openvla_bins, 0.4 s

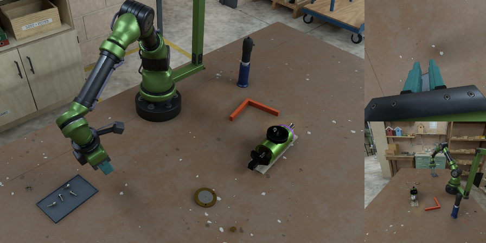R -214 124 1044, 19 55 81, 54 63 -56, 19. Camera 871, 0 -76 -65

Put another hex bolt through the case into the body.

62 144 144 117 105 147 52
